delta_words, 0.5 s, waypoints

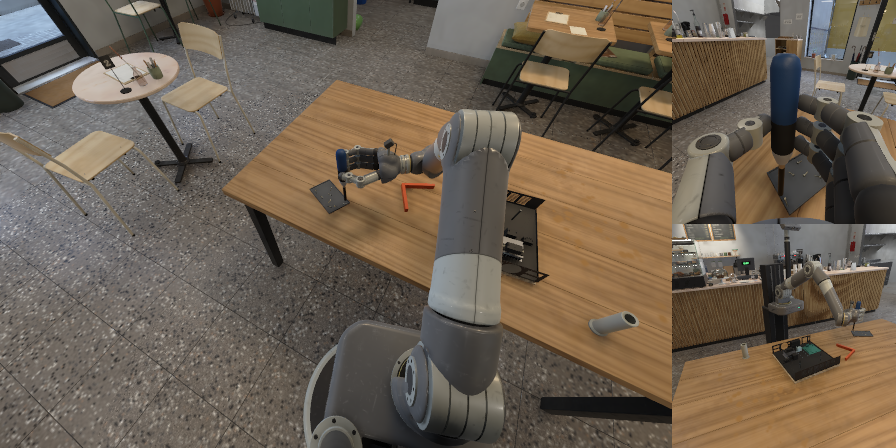R 29 597 613, -99 12 -1, -1 3 100, 26, tips 0 -26 175, 30 23 178, 0 23 178, -30 24 178. Base. Head 12 56. Camera 787, 0 83 56, 100 0 0

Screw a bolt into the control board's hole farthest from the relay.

R left 4 down 15 away 4 cw 1 tipleft 5 close 15t500523490i500486495m500487495r500485495 B500500500
